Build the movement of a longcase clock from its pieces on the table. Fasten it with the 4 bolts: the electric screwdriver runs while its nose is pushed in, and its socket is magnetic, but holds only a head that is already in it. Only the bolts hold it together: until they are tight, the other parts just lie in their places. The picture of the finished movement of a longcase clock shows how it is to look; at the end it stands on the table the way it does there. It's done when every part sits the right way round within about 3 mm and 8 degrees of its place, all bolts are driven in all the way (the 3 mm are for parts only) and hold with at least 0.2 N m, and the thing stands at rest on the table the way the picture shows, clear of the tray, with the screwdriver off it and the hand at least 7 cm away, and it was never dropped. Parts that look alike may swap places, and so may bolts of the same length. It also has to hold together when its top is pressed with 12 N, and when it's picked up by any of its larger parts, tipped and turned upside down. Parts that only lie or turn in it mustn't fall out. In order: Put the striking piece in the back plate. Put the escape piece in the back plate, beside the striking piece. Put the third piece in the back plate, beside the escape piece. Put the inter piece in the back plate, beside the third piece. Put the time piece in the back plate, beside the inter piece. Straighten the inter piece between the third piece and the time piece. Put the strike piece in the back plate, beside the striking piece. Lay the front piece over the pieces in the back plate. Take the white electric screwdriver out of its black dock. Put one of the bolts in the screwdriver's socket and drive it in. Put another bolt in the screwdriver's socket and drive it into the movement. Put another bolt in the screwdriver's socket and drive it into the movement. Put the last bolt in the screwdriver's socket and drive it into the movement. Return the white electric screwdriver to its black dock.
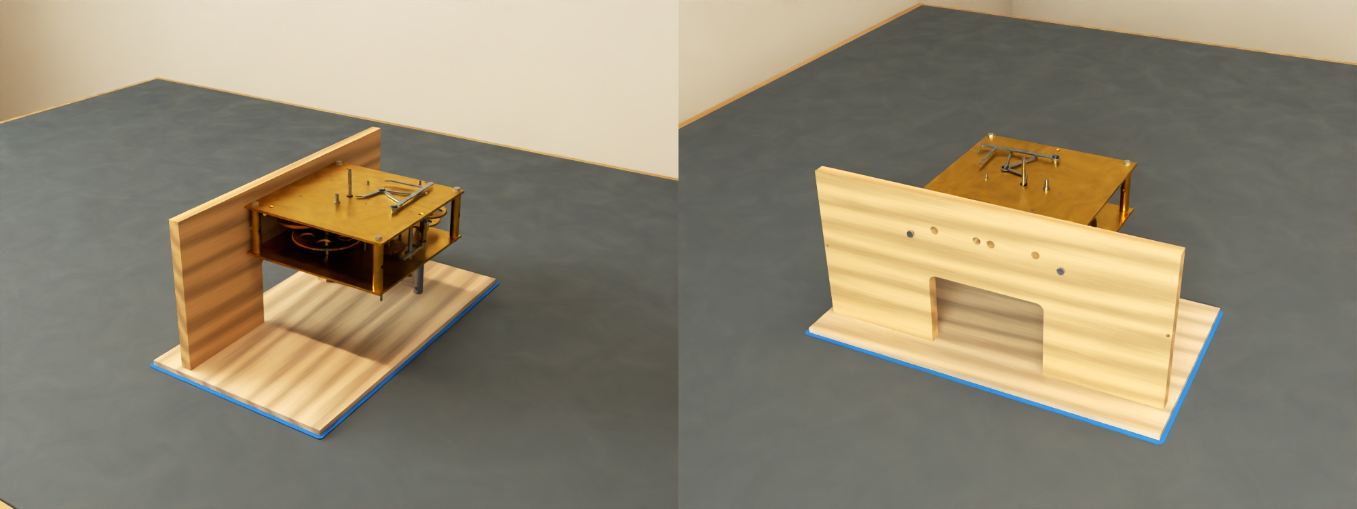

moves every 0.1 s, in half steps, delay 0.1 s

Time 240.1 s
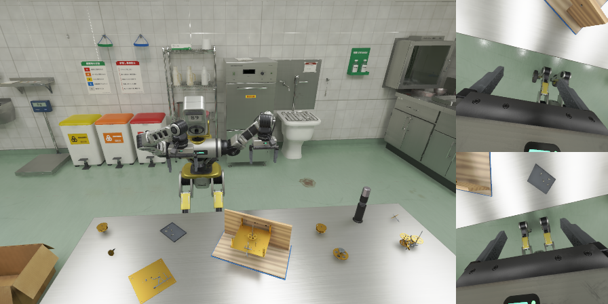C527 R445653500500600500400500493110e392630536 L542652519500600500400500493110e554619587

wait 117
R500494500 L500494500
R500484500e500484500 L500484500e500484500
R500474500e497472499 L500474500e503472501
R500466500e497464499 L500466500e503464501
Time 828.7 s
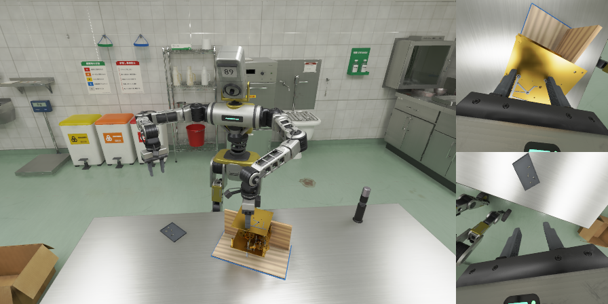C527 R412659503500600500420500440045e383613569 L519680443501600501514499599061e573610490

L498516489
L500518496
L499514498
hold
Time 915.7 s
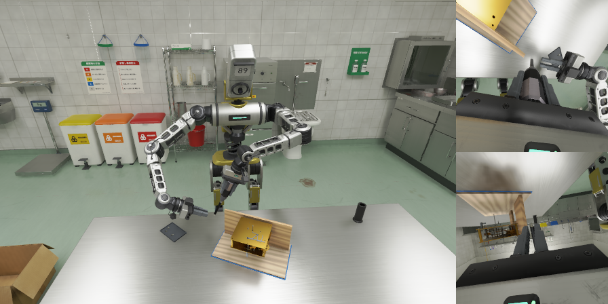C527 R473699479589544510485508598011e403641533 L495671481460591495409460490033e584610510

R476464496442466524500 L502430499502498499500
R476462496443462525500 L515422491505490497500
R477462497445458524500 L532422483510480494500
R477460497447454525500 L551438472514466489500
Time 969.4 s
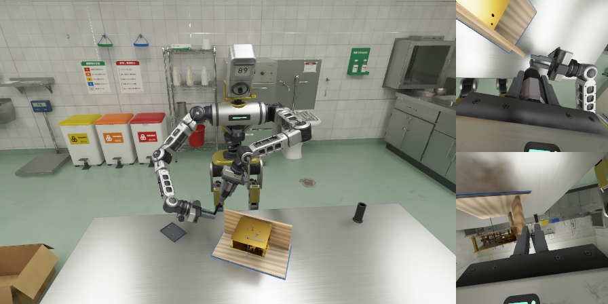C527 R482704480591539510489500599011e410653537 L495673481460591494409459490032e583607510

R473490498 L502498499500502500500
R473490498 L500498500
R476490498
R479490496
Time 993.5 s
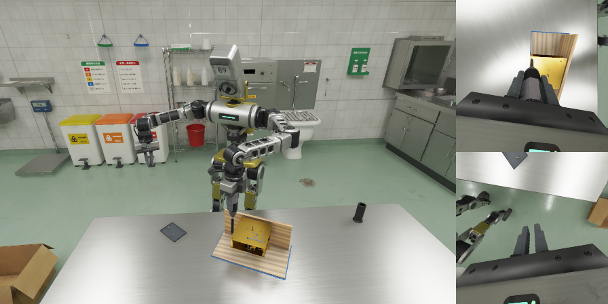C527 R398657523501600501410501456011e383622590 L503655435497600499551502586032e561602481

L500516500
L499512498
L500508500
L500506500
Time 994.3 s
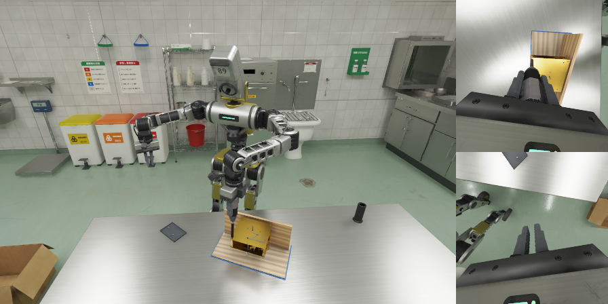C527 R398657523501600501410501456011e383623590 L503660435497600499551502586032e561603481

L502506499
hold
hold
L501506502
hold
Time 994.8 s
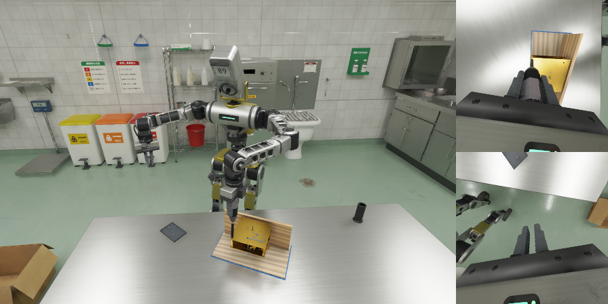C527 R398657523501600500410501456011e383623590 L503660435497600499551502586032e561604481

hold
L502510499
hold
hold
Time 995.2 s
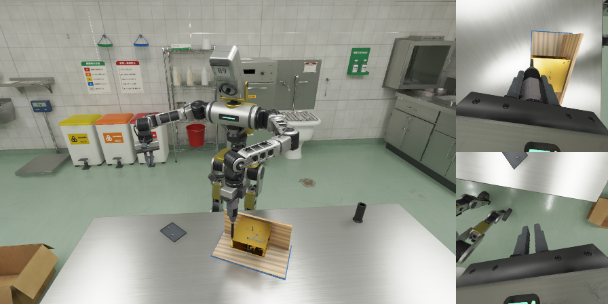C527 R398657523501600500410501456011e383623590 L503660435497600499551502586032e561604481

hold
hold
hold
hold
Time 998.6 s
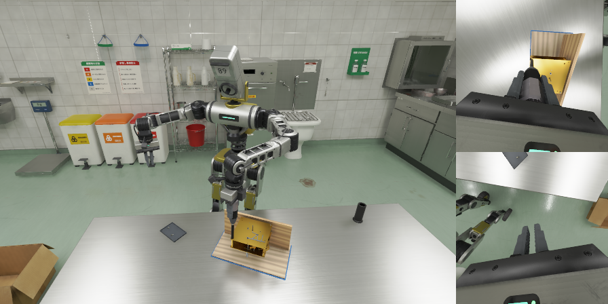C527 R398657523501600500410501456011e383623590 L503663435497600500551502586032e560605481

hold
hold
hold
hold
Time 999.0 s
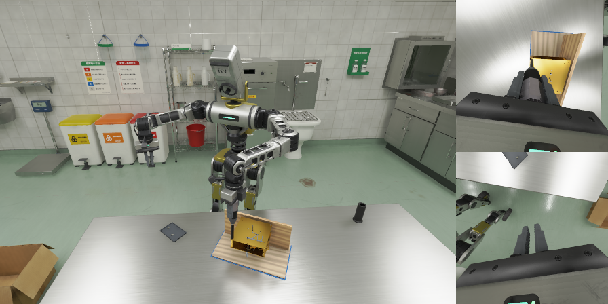C527 R398657523501600500410501456011e383623590 L503663435497600500551502586032e560605481

hold
hold
hold
hold
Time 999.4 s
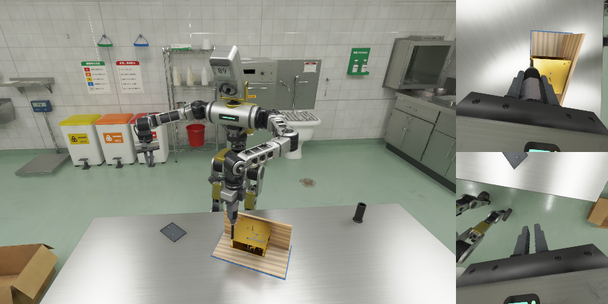C527 R398657523500600500410501456011e383623590 L503663435497600500550502586032e560605481

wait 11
L501516497
L501512497
L501506497
L501502497
L501498497
L502494499
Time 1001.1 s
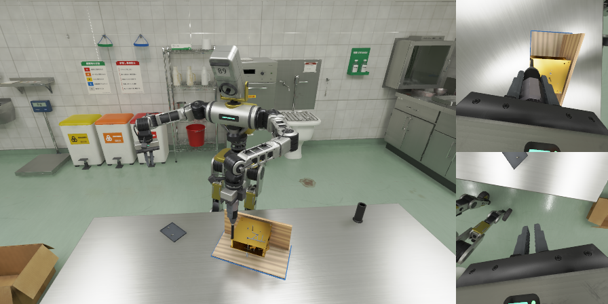C527 R398657523501600500410501456011e383623590 L503662435497600500551501586032e560605481

L502490499
L502482499
L502468499
L500456500
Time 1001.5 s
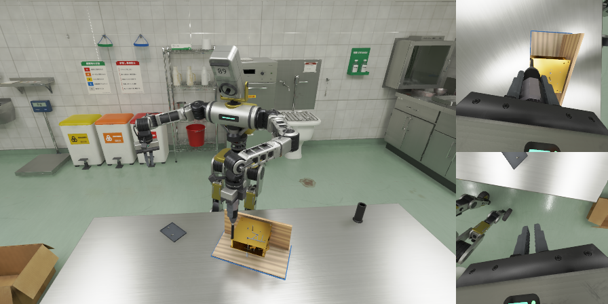C527 R398657523501600501410501456011e383623590 L504661435497600500551502586032e561605481

L498458501
L498464501
L499474503
L501486502
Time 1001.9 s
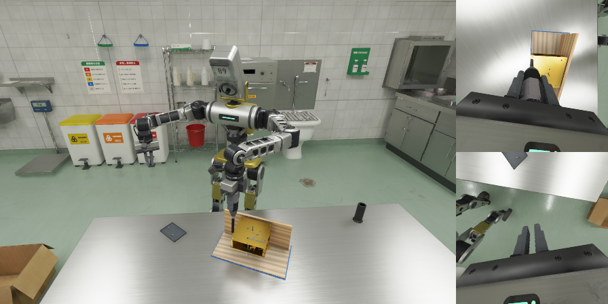C527 R398657523501600501410501456011e383623590 L504652435497600499551502586032e561601481

hold
hold
hold
hold
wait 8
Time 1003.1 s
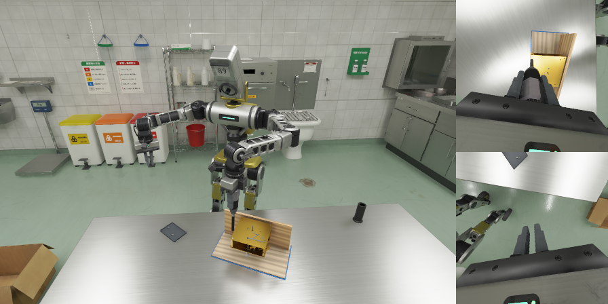C527 R398657523501600501410501456011e383623590 L504651435497600499551502586032e561600481

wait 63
R500500500500498500500
R499512494500480500500e497492499 L508496509500492500500
R494530487500456500500 L521494520500484500500e533490504
R493540481501436497500 L536488529502474499500
R495544477500426496503 L547484539502462499500
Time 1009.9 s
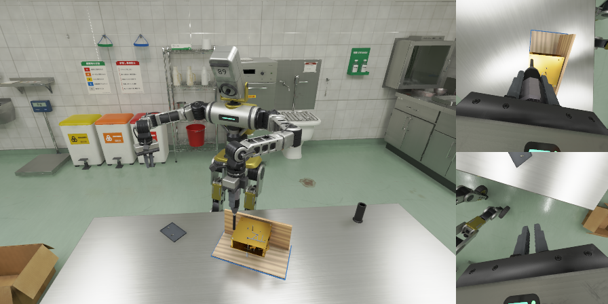C527 R397660521500600501419501442011e383622590 L506650437497600499545502589032e564600481

R494548475498424497500 L557484547502456499500
R494546475499422498500 L563482553503454498500
R494546475499420498500 L564482555503452498500
R494548475496422498503 L563482553501452497500e570492530
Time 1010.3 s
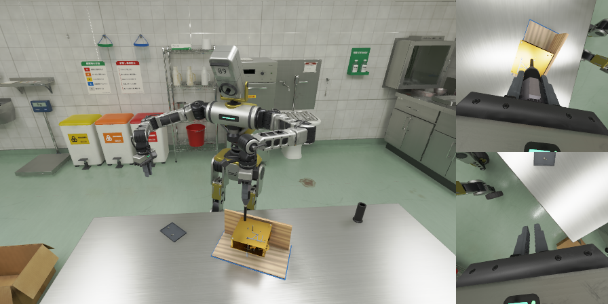C527 R396670516503600502464503407011e384625586 L518647447498600499515501599032e580598485

R494548475496422498503 L558484546501456497500
R494546475498422497495e508506479 L553486541503462498500
R494538478498434497500 L539490530503472498500
R495528484497450499500 L524494521502482499500
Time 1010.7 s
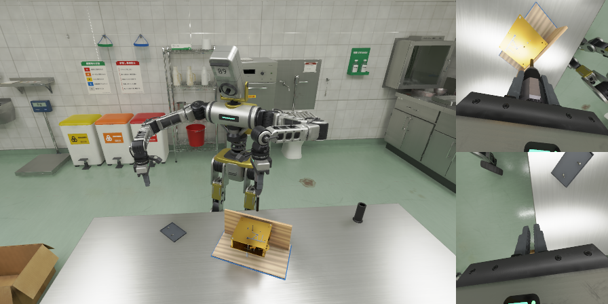C527 R395681510504600502523501403009e386628581 L531644457500600500482500598032e594597492

R498516492497472499500 L512496512500490500500
R499504498500490500500 L505498504
hold
hold
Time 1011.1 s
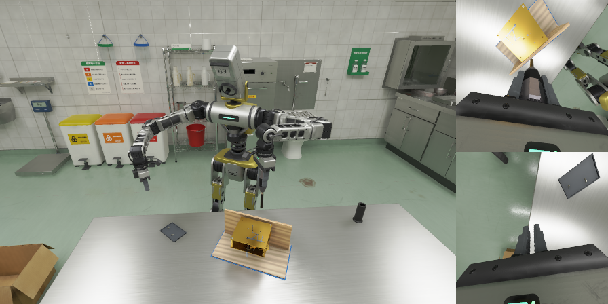C527 R394685508505600502546500411009e387629579 L534644460500600500473500596032e597598494

hold
hold
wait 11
R503500498 L503498501 B500500505
R509500488500496500500 L514498503499496498500 B500500518
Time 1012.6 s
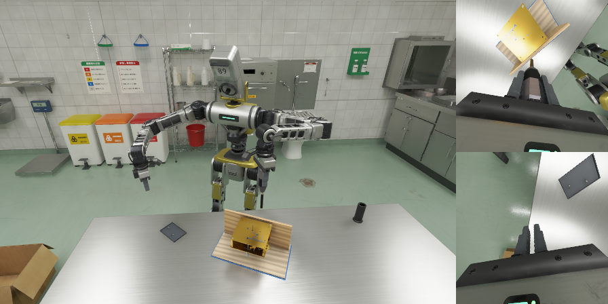C527 R394685508505600502546500411009e387629579 L534644460500600500473500596032e597598494

R522500470500492500500 L535498507500492500500 B500500534
R535500458500490500500 L551498511501490502500 B500500549
R543498455500488500500 L556498515500488500500 B500500559
R538498463498490501500 L545498517500490500500 B500500565
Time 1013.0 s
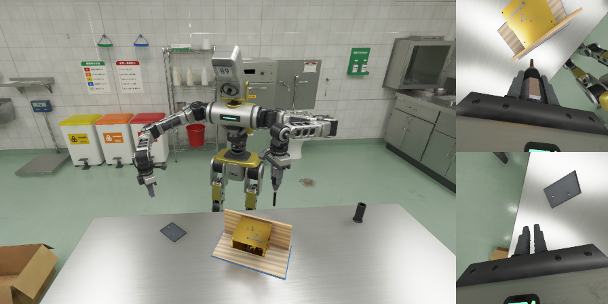C527 R408685492505600503558500419009e392629561 L553644465500600500459500591032e611599507

R526500477498494501500 L530496515500492500500 B500500565
R511500491 B500500559
R493500504 L493498497502502499500 B500500549
R474500516499504498500 L476498487502506499500 B500500536
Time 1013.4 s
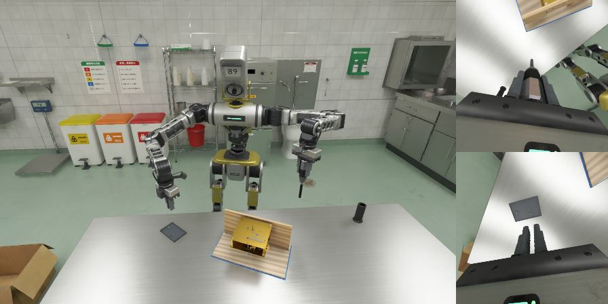C527 R436685469503600504577500436009e405630533 L583644480500600500437500578032e629601534

R458500523499510498500 L462498476499510498500 B500500519
R449500531500512500500 L453498468499512498500
R449502531500512500500 L452498471500512500500
R464502522500508500500 L467498480500508500500e481488472
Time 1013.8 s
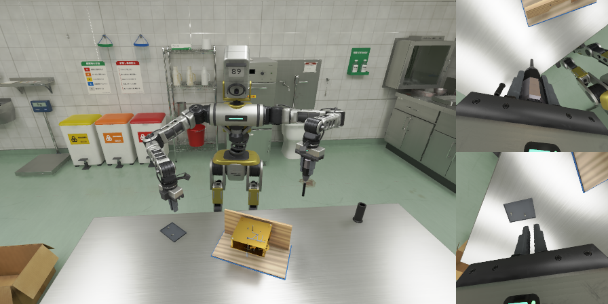C527 R436685469503600503577500437009e402630532 L583644480501600500437500578032e628599535

R484500512500504500500 L485498490
R496498505
hold
hold
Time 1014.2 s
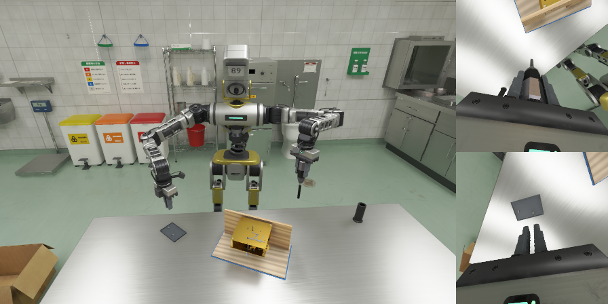C527 R431685472504600503574499433009e399629536 L578644477501600500440500580032e626598530

R498500501 L497496499500502500500
hold
hold
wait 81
R500504500
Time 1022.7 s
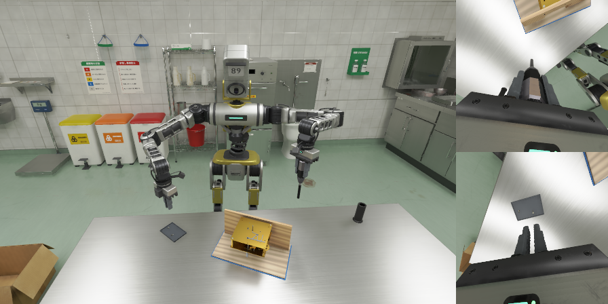C527 R431685472504600503575499433009e399629536 L578644477501600500441500581032e625598530

R500518500
R502538499
R503558501
R501570502
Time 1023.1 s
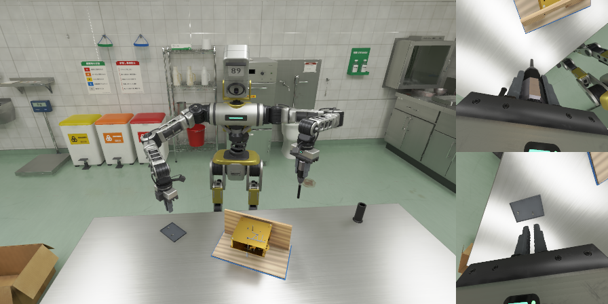C527 R431691472504600503575499433009e399630536 L578644477501600500441500581032e625598530

R501578502
R501578502
R500572500500500500500
R499566498
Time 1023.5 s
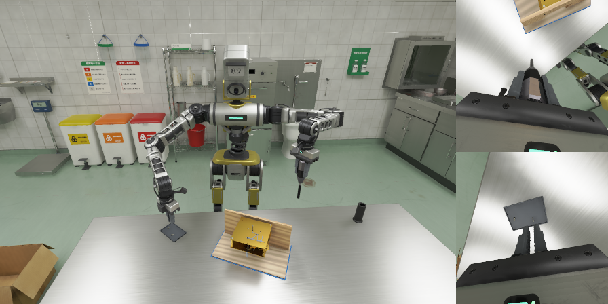C527 R431708472504600504574500433009e403637536 L578644477501600500441500581032e625598530

R500558500
R501548502
R501536502
R499522503
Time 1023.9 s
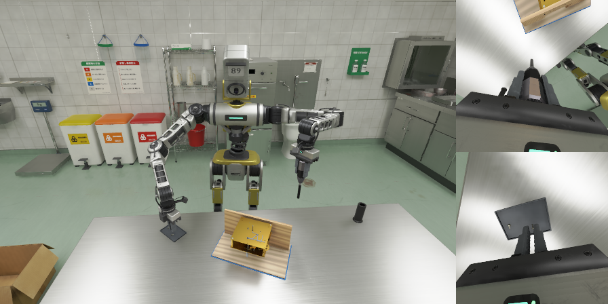C527 R431720472504600504575500433009e407642535 L578644477501600500441500581032e625598530

R500510500
hold
hold
hold
hold
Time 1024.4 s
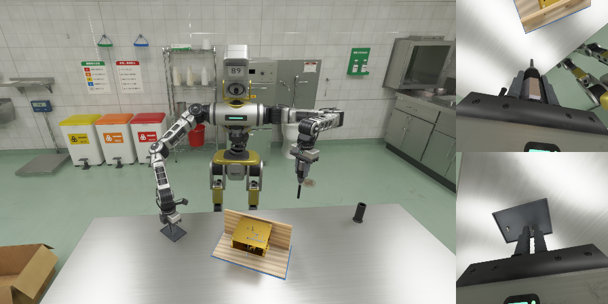C527 R431722473504600503574500433009e408644535 L578644477501600500441500581032e625598530

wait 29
R500502500
R500508500
R501516502
R501516502
R501514502
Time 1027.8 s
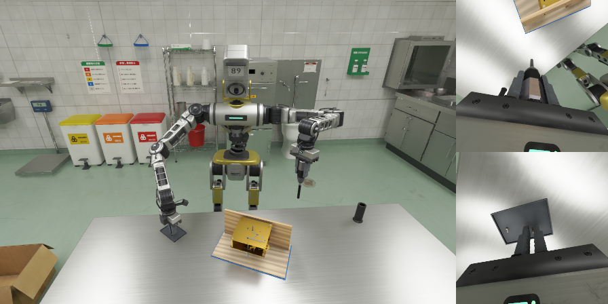C527 R432724473504600503575500433009e409644535 L578644477501600500441500581032e625598530

R501512502
R501510502
hold
hold
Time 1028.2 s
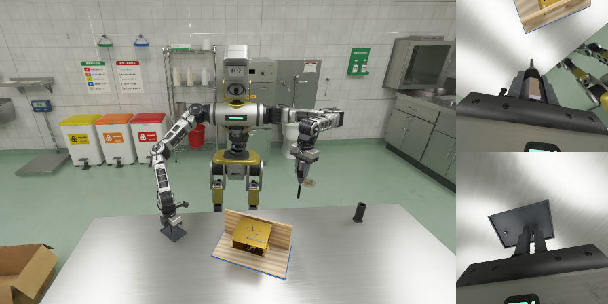C527 R432727473504600503574500433009e410645535 L578644477501600500441500581032e625598530

R500504500500500500503
R500504500500500500503
R498504501500500500495
hold
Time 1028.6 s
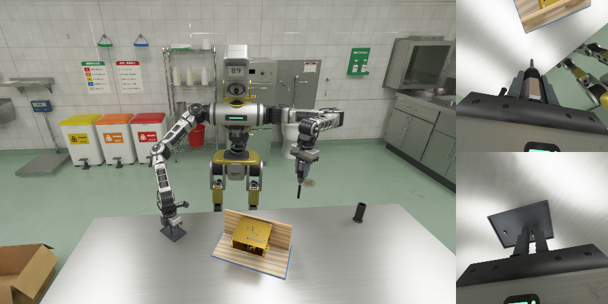C527 R432727473504600503574499433012e410645535 L578644477501600500441500581032e625598530

hold
hold
hold
hold
R502504499500500500495
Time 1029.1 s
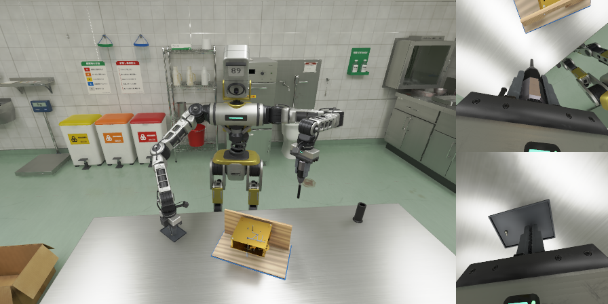C527 R431727473503600503574500433003e409645535 L578644477501600500441500581032e625598530

hold
hold
hold
hold
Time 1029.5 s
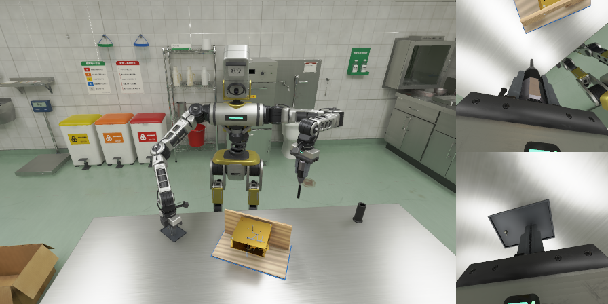C527 R432727473503600503574500433002e410645535 L578644477501600500441500581032e625598530

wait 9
R502502499502500499509
R502494499
R502482499
R500470500
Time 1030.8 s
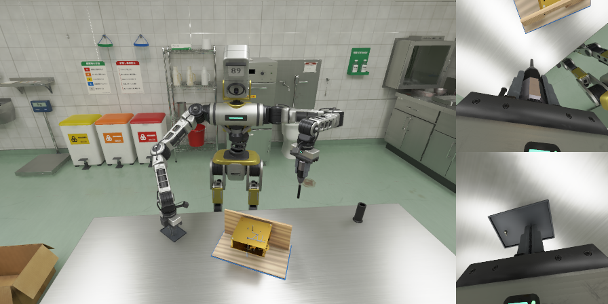C527 R432726473503600504574500433002e410645535 L578644477501600500441500581032e625598530

R498464501
R498468501
R501476502
R501488502
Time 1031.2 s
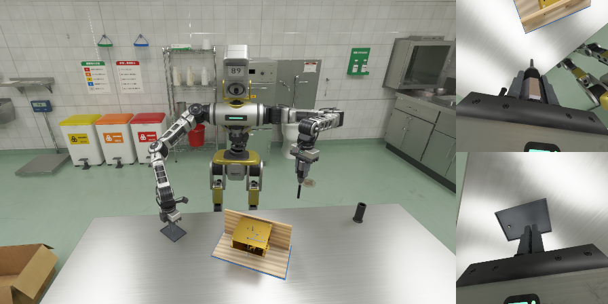C527 R432719473503600504574500433002e407643536 L578644477501600500441500581032e625598530

R500496500
hold
hold
hold
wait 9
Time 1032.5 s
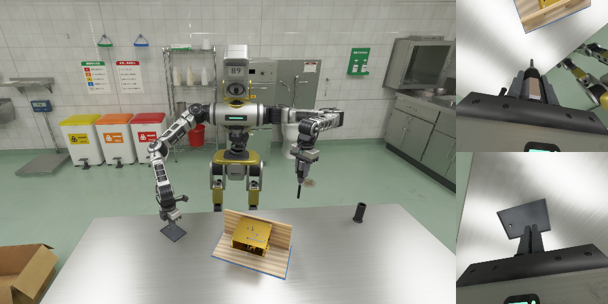C527 R432718473504600504574500433002e406642536 L578644477501600500441500581032e625598530

hold
R500500500500502500500
R509500504500522496500e495496503
R520498506502548487500
R526498508504564484500
R528500508509572483500 L498498501
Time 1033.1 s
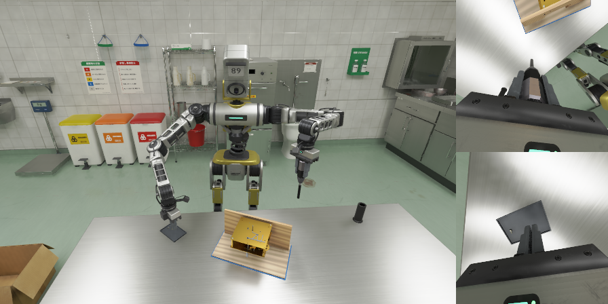C527 R434717473509600503561497421002e405642537 L578644477501600500441500581032e625598530

R530500507512574481500 L482498501500494500500
R530500507514574480500 L462498502499488503500
R530500510516574481500 L435496504499484503500
R532498511519572481500 L415494507500478504500
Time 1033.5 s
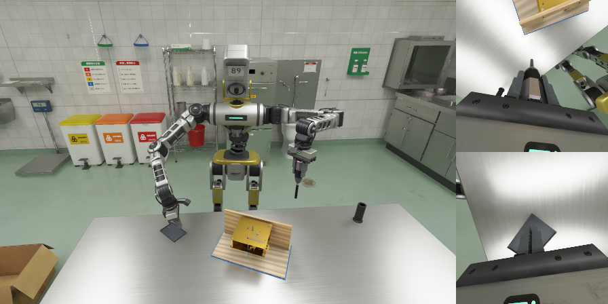C527 R441718475524597503509500400002e405645540 L574644477500600500437500578032e624597528

R531498509524572481500 L405496506501474506500
R530498510525572480500e497508514 L402498508501474506500e453486456
R531498509527570479500 L400500509500472504500
R531496509530568480500 L399498507500472504500
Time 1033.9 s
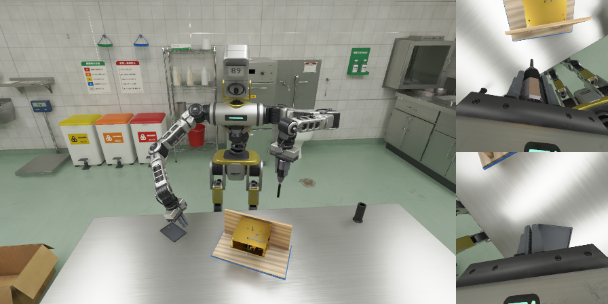C527 R448717478539592501456520412002e404648543 L554643478497600500424497565032e615595519

R531498509534566479500 L401498506501474506500
R532496506536566478500 L404498507501474506500e438488463
R531496509540564478500 L404498507501472506500
R530496510542562477500 L404496507501472506500
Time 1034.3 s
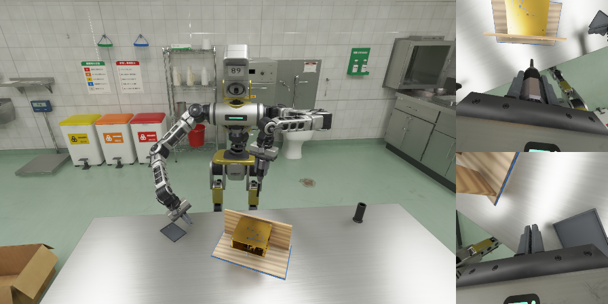C527 R455716479554584499425547453002e405651546 L532643480493600500412494548032e601593509

R531498509543560479500 L401496506501474506500
R531498509546558479500 L400496504501474506500e423490477
R531496509548556478500e501510509 L401496506503472505500
R530494510551554476500 L404498507503472505500
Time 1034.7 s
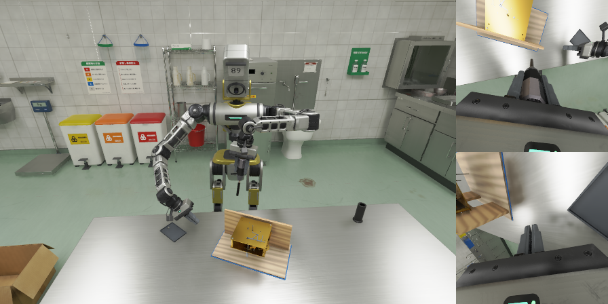C527 R461716481567574498426567509002e406654549 L510643481489599500405489528032e585592503

R527494510554552477500 L409516508501476506500
R528496508554550477500 L419538509501478506500
R528496508557548478500 L447566509502486503500e456528494
R530496510558546476500 L475588506501494502500
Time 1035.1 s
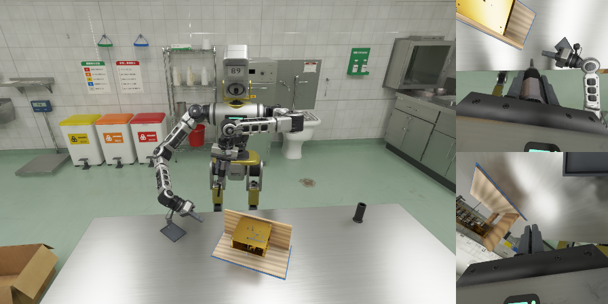C527 R468715483578562497452563561002e407656551 L489647483485599499401486509032e568593500

R528496508560544475500 L491588501
R528496508560540475500 L494578501
R528498508561536477500e513508502 L494568501
R526504508559532478500 L496560500
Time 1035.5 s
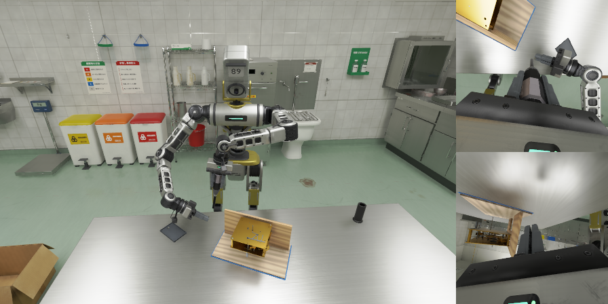C527 R474714485587549495488531594002e409660553 L485666484485599499401485506032e564603499

R518512506540522485500 L497546499
R509520504519510493500 L497534499
R503514501 L497518499
R500506500
